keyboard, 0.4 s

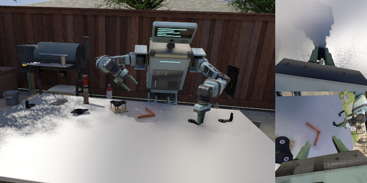R -24 319 1226, 75 66 -1, 62 -71 -33, 72. L 428 496 1076, 0 100 0, -82 0 -57, 20. Base. Camera 522, 1 28 96, 100 -5 0

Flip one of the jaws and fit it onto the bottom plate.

R> d13 r4 s1 i1 e1 l3 L> r8 x20
